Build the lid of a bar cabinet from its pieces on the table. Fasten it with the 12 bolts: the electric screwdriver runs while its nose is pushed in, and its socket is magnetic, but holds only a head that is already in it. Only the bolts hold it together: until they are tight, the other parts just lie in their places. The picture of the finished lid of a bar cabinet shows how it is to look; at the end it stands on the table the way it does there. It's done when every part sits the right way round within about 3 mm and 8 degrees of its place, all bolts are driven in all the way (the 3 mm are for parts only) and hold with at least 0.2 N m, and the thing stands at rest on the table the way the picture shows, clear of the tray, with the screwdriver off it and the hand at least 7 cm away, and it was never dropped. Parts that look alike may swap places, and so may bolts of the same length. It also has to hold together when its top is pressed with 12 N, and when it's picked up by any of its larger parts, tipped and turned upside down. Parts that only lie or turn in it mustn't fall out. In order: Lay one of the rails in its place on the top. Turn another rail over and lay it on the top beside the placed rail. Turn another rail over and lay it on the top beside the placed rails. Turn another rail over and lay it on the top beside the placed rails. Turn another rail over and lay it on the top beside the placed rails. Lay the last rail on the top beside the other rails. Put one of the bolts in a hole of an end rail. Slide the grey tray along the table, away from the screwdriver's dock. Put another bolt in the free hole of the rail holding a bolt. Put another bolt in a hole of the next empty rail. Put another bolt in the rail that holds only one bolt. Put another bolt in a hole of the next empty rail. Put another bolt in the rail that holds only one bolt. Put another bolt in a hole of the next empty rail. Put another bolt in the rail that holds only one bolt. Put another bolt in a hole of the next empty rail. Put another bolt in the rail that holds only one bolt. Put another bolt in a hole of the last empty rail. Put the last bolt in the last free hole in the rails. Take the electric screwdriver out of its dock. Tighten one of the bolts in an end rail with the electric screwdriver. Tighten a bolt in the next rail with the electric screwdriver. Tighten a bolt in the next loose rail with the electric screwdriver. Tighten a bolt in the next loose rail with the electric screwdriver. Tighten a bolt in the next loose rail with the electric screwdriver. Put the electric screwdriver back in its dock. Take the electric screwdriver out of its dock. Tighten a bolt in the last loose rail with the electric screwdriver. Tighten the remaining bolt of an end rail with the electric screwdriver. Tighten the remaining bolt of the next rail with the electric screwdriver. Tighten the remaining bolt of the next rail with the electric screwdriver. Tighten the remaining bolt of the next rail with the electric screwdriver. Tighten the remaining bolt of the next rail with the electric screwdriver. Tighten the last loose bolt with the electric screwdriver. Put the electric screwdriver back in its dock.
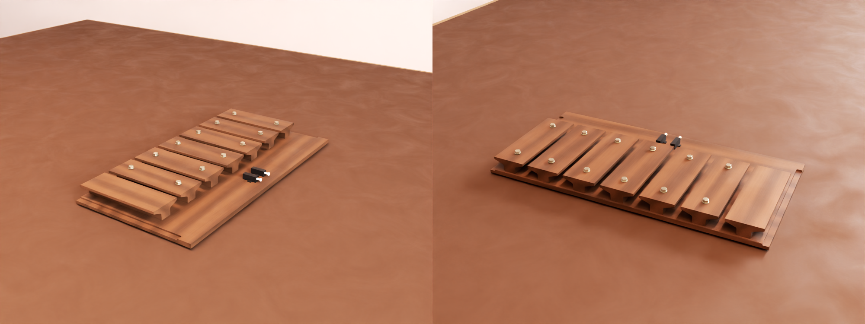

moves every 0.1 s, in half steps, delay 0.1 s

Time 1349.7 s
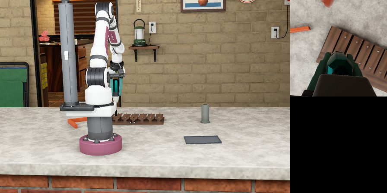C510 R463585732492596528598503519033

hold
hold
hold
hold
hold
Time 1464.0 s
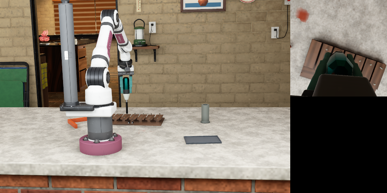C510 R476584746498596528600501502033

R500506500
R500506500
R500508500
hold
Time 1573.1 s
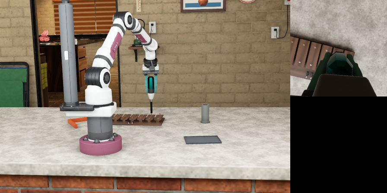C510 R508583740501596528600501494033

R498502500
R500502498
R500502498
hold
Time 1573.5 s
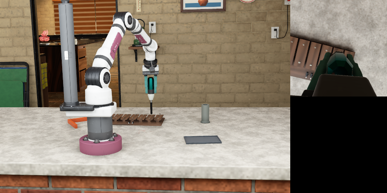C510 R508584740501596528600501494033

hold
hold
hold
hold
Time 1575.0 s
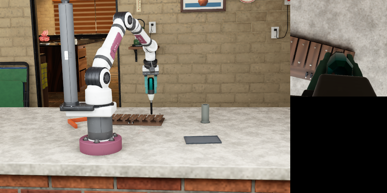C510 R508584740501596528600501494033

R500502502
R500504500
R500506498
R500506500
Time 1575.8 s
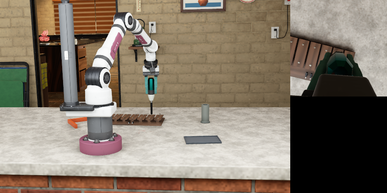C510 R509585740500596528600501494033

R498506500
R500508500
hold
hold
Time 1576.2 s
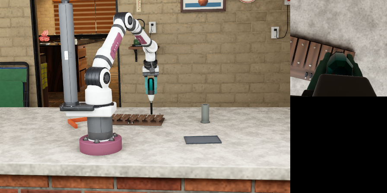C510 R508585740501596528600501494033

hold
hold
hold
hold
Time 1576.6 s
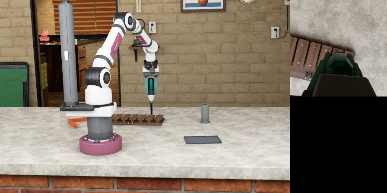C510 R508585740500596528600501494033

R500508500
hold
hold
hold
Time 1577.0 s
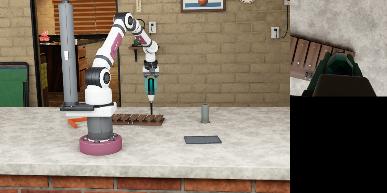C510 R508585740500596528600501494033

hold
hold
hold
hold
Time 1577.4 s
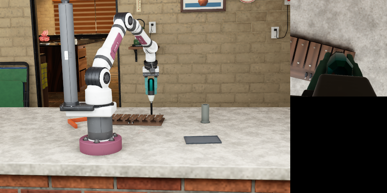C510 R508585740500596528600501494033

hold
hold
hold
hold
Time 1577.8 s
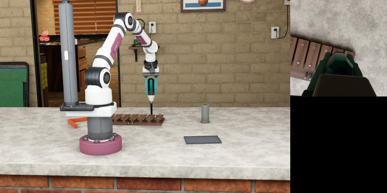C510 R508585740500596528600501494033

hold
hold
hold
hold
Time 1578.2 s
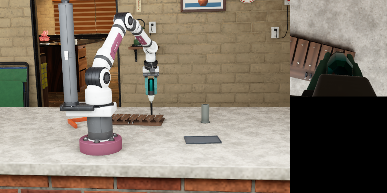C510 R508585740500596528600501494033

hold
hold
R498506500
R498508500500500498500
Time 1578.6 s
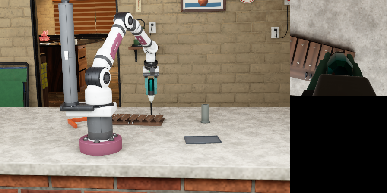C510 R508586740500596528600501494033

hold
R500506500502500498500
R500508498
R500508498
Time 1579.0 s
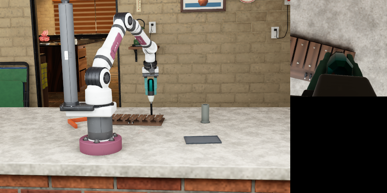C510 R508586740502596528600500494033

R500508498502500498500
R500508498
R497508496502500498500
R498508498502500498500
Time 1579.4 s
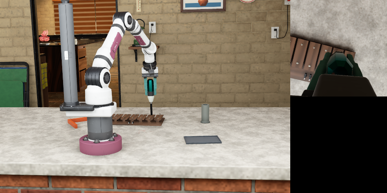C510 R508586740502596529600499494033

R498508498502500498500
hold
R500508500
R500510500502500498500
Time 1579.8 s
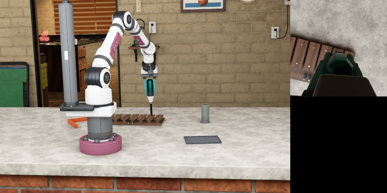C510 R507586739504595530600498494033

hold
hold
hold
hold
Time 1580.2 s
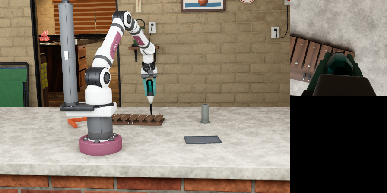C510 R507586739504595531600497495033

hold
R502512500
R502512500500500500500
hold
R500514500
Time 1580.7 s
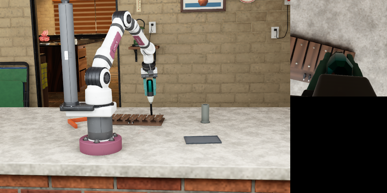C510 R507586739504595531600498495033

hold
hold
hold
hold
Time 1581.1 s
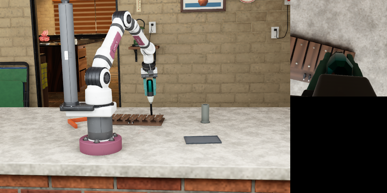C510 R507586739504595531600498495033

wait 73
R500510500
R502504498
R502498498498502500500
R504494499498502502500
R507498496499500506500
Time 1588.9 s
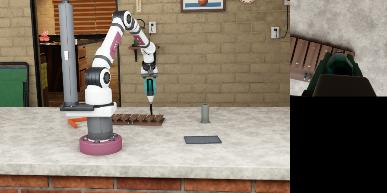C510 R508585739503595531600499494033

R513500495500500510500
R520500496499500515500
R524500499500500518500
R528502499500500520500
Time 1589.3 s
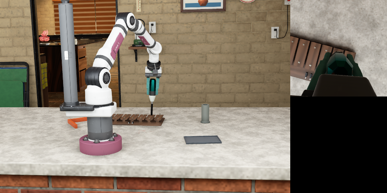C510 R511586739491594531599511495033

R530504498502500520500
R530504496504500520500
R528504497502502520500
R524504497502500520500
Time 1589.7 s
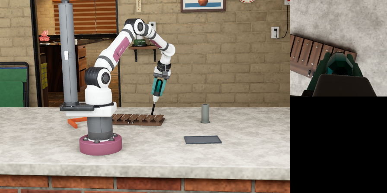C510 R517587738474591533596529495033

R522504498502500518500
R516502499503500514500
R510498500502500508500
R504486501500502502500
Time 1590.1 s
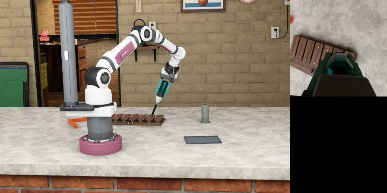C510 R520588738464587534592539496033

R500474500499504496500
R498472500498510488500
R498478502494516481500
R498484502491518475500
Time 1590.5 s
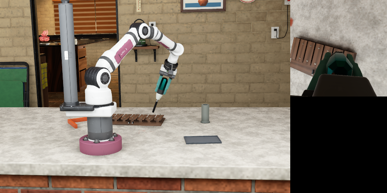C510 R520583738474590534594532488033

R496488503491520473500
R497490505491520473500
R497494505491520475500
R497494505494518479500
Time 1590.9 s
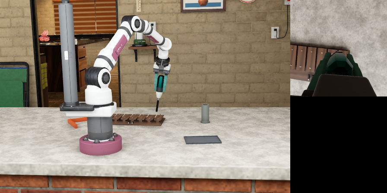C510 R519581738496595530596512473033

R497496505495514483500
R496496503495510487500
R498500500496506493500
R500500500499504496500
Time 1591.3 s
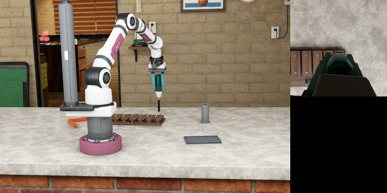C510 R519581739509596526594501465033

hold
hold
hold
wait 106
R503502493500502500500
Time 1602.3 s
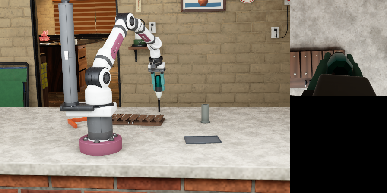C510 R519581739509596526593501464033

R506502489500506500500
R506502489500506500500
R506502491500506500500
R505502493500506500500
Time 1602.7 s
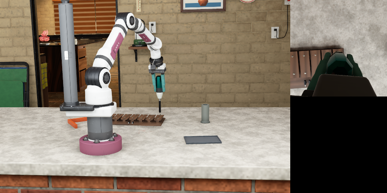C510 R520582737510596526592501461033

R503500495500506500500
R502500500
R500502502
R498502500
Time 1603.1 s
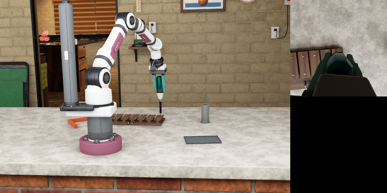C510 R520583737511596526591501458033

R498502498
R500502500
R502500500
R502500500
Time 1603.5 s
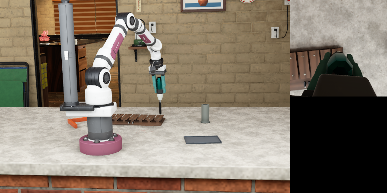C510 R520583736511596526591501458033

hold
hold
hold
R500498498500500498500
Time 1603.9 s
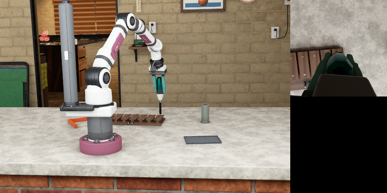C510 R520583736511596526591501458033

hold
hold
R502498500
hold
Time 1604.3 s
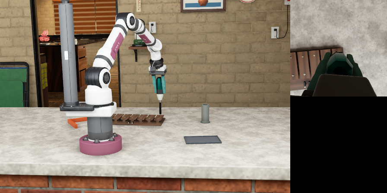C510 R520583736511596526591501458033

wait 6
R500498500
hold
R500500500
R498502500
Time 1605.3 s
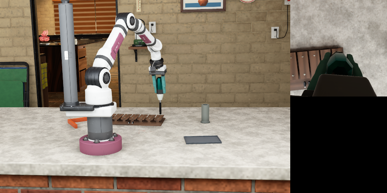C510 R520584736511596526591501458033

R498504500
R498506500
hold
hold
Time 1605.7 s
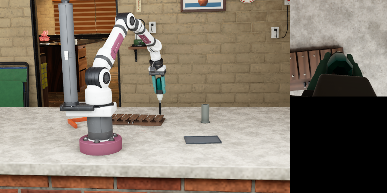C510 R520584736511596526591501458033

R500504502
hold
hold
R500506500
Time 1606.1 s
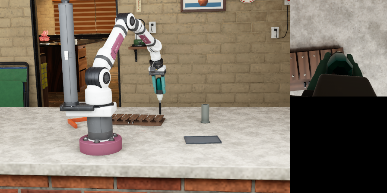C510 R520584737511596526591501458033

hold
hold
R498506498
R498506500
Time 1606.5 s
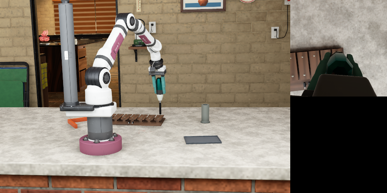C510 R520584737511596526591500458033

R498506500
R498508502
hold
hold
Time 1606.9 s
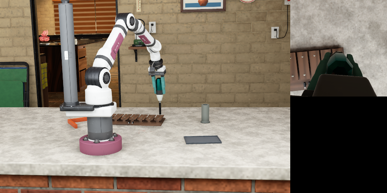C510 R520585737512596525591500458033

hold
hold
hold
hold
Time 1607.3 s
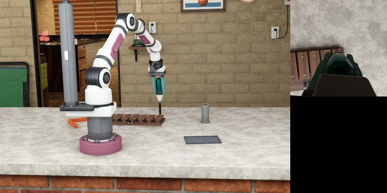C510 R520585737512596525591500458033

hold
hold
hold
hold
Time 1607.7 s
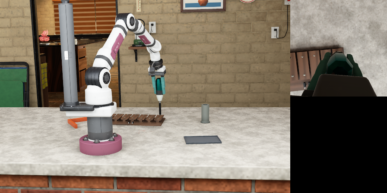C510 R520585737512596525591500458033

hold
hold
hold
hold
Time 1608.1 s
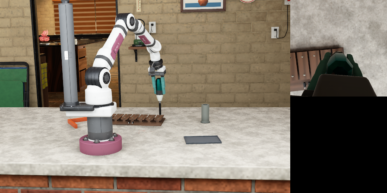C510 R520585737512596525591500458033

hold
hold
hold
R500506500
